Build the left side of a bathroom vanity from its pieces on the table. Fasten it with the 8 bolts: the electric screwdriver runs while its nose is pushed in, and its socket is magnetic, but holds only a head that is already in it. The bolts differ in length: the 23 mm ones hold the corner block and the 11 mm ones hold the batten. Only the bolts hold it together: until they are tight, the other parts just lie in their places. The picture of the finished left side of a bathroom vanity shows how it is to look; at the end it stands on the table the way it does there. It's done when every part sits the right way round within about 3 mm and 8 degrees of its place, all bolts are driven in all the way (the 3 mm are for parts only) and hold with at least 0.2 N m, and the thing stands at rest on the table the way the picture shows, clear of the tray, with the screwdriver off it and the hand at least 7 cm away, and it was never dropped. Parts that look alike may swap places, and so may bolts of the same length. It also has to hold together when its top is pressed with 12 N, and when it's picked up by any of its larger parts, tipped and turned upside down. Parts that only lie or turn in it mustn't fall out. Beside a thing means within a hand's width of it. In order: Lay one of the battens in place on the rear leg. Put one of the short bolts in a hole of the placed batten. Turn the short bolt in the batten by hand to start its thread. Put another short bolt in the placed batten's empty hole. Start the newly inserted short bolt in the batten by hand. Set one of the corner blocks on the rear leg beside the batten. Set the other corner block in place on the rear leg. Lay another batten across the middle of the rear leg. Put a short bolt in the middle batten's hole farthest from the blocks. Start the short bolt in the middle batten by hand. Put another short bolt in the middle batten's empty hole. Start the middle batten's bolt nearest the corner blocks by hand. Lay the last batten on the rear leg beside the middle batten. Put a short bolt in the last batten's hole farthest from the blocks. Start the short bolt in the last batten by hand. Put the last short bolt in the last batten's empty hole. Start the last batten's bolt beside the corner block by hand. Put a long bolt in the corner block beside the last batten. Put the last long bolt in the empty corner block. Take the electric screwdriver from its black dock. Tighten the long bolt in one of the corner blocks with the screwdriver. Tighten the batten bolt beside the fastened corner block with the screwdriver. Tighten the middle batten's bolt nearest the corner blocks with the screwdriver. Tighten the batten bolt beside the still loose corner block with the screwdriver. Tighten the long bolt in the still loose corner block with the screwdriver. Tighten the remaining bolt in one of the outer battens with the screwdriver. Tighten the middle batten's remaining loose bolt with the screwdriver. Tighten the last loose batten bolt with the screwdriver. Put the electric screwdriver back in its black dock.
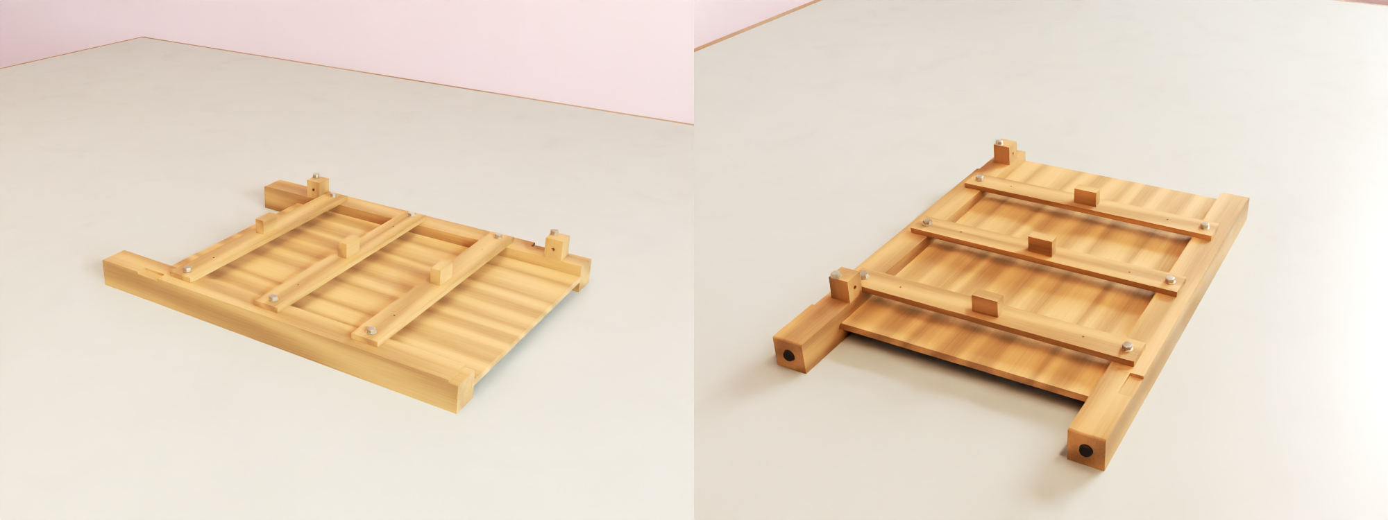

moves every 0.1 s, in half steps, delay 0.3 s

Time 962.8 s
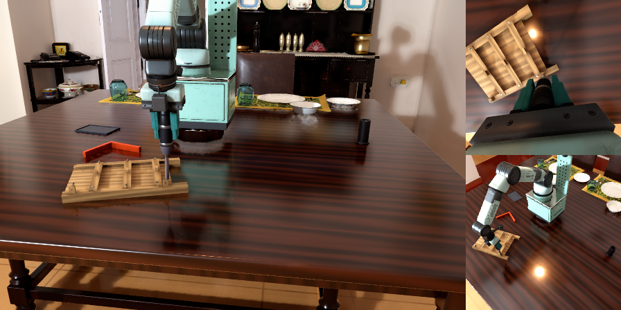C519 R458566484501598520600501493034e459462539

hold
hold
hold
hold
hold
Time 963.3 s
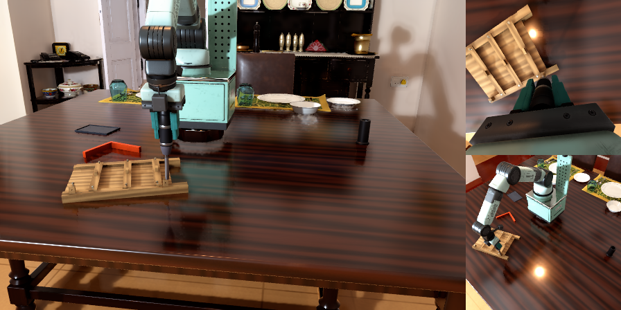C519 R458566484501598520600501493034e459462539

hold
hold
hold
hold
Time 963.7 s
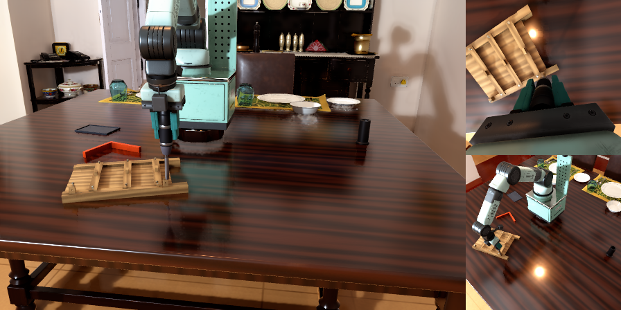C519 R458566484501598520600501493034e459462539

hold
hold
hold
hold
hold
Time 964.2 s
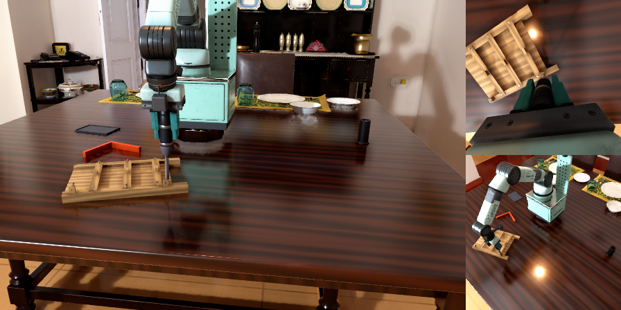C519 R458566484501598520600501493034e459462539

hold
hold
hold
hold
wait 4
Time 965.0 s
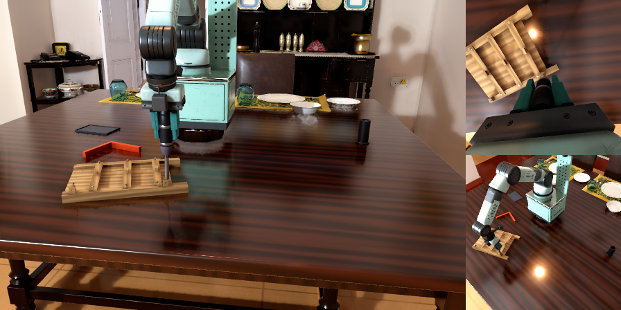C519 R458566484501598520600501493034e459462539

hold
hold
hold
hold
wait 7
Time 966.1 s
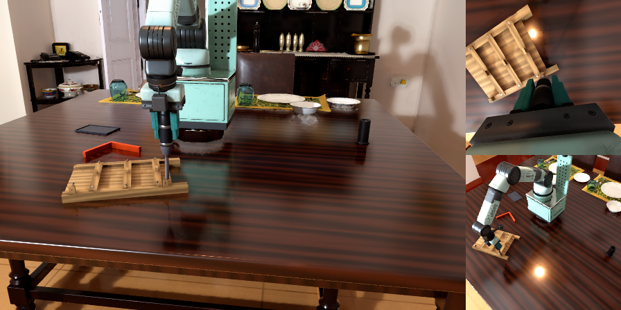C519 R458566484501598520600501493034e459462539

hold
hold
hold
hold
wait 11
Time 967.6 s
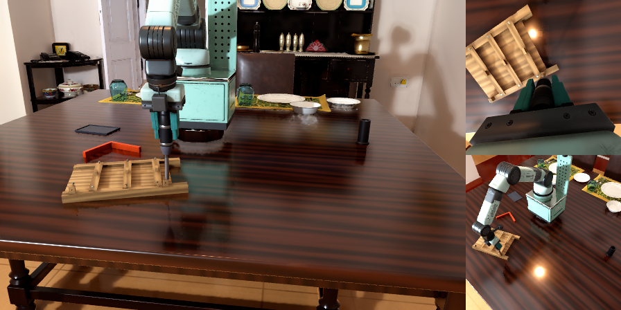C519 R458566484501598520600501493034e459462539

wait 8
R501504503
R498498503501500496500
R488500504500500486500
R478504504499500476500
R471508504498500470500
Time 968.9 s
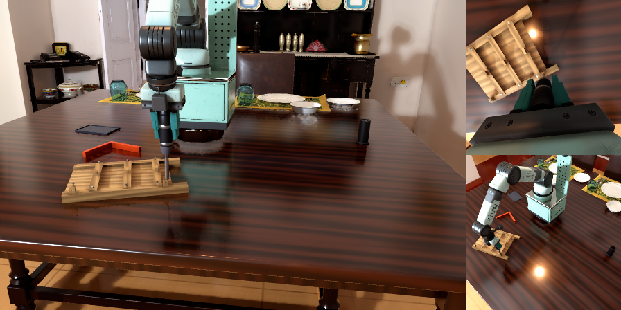C519 R458566484501598520600501493034e458461539

R469510506499500468500
R469510506499500468500
R469512506498500470500
R478510504498498477500
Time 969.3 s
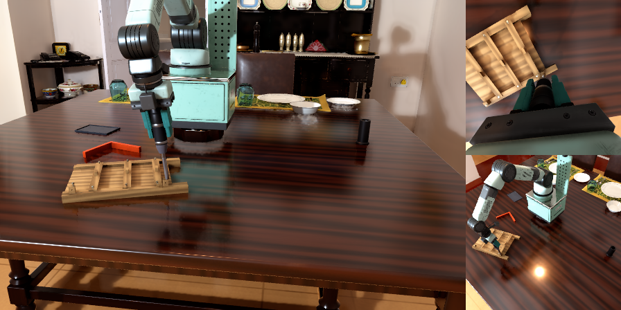C519 R453566484519596519598482493034e444462540

R485506504500498486500
R493498503500500493500
R499490502501500498500
R504476501503500507500
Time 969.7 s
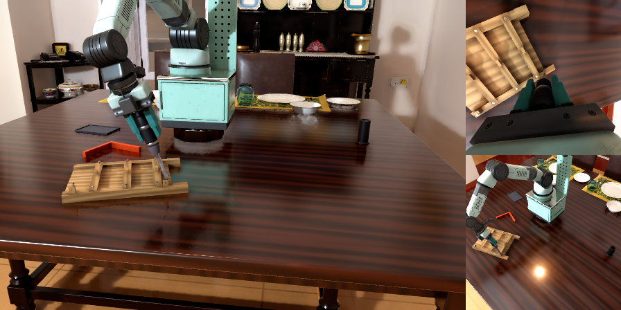C519 R447567485537591517593463494034e433466540

R507468497503502514500
R510474492503502524500
R511488491503504531500
R513498487503504536500
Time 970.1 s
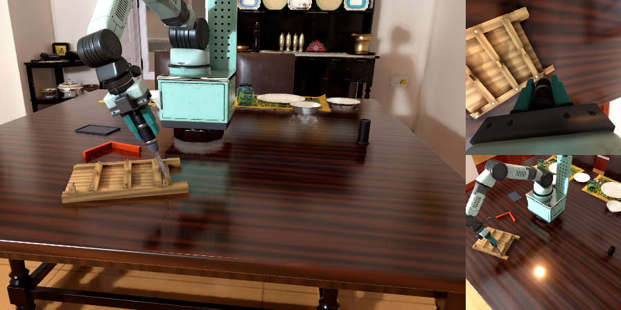C519 R447564485536592518593465493034e436463541

R512506489503504536500
R513516492503502528500
R511520495499502519500
R504514498
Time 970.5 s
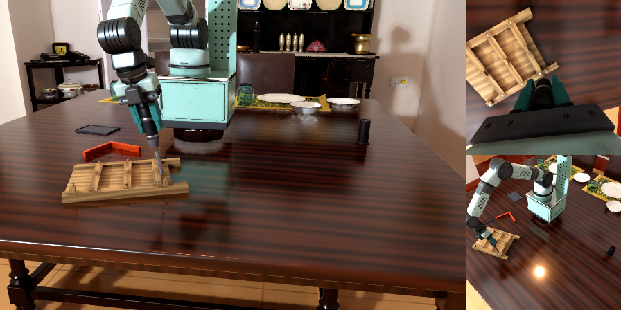C519 R450562483515597519599487490034e449461540

R503504499501500503500
R500498500
hold
hold
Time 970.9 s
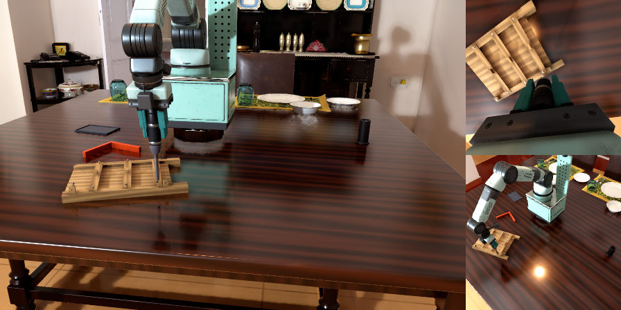C519 R451566482504598519599499489034e454463538

hold
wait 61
R498500503
R496502507
R494502508
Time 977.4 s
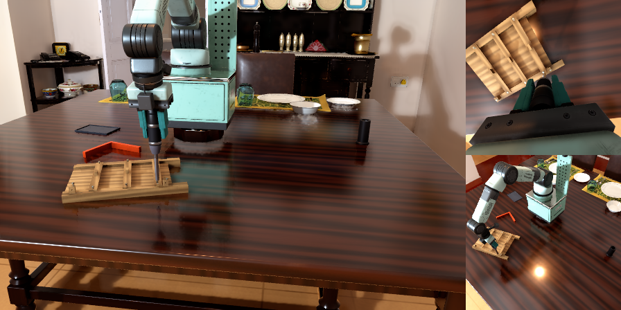C519 R452565482503598520599499489034e454463538

R496500507
R498500503
hold
R500502500
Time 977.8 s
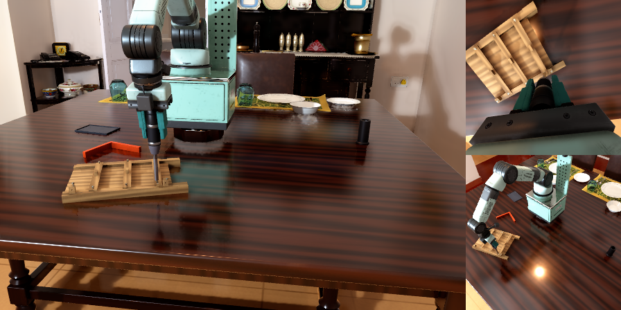C519 R451566484503598520599499489034e453462539

hold
hold
R500500500
hold
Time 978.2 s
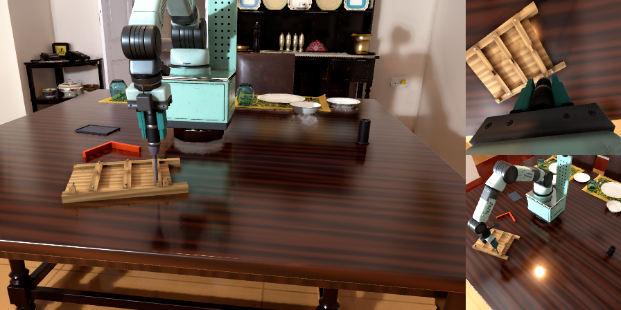C519 R451567484503598520599499489034e453462539

R500500500
R500500500
hold
hold
R500500500
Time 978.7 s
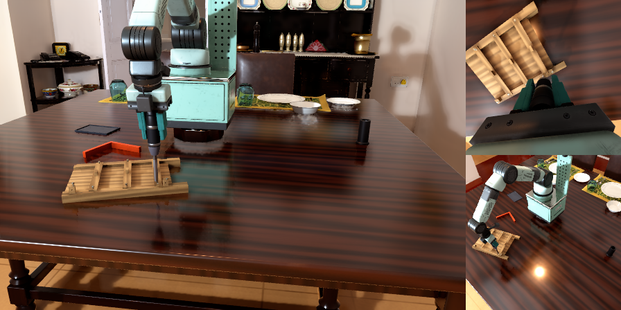C519 R451567484503598520599499489034e453462538

hold
R500500500
hold
R500500500
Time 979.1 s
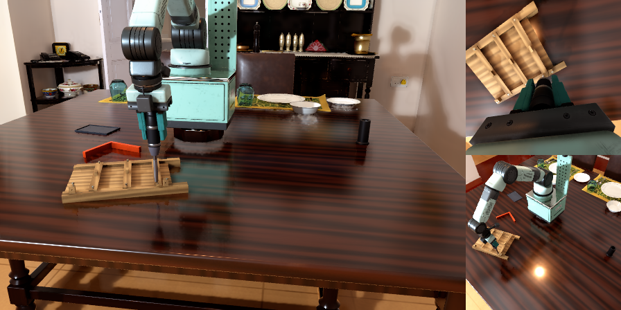C519 R451567484503598520599499489034e453462538

R501500498
R503500499
R504500501
hold
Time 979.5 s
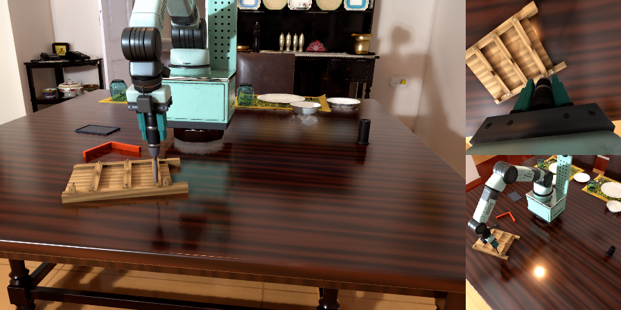C519 R451567484503598520599499489034e453462538

R504500501
R504500501
R506500502
hold
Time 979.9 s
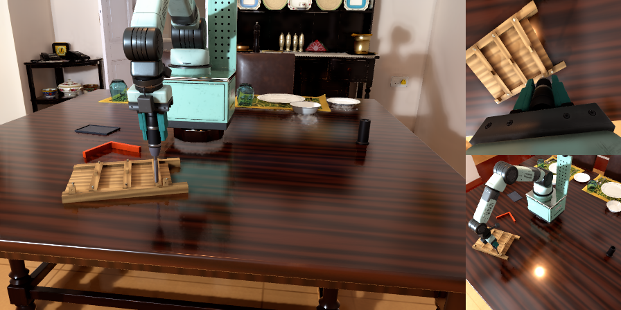C519 R451567484503598520599500489034e454462538

hold
R502500501
hold
hold
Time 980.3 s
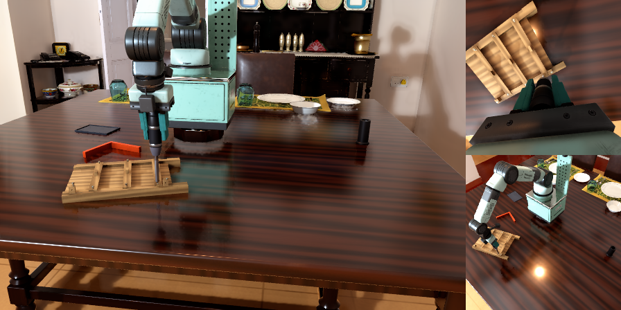C519 R452567484502598519599500489034e454462538

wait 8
R502498501
hold
hold
hold
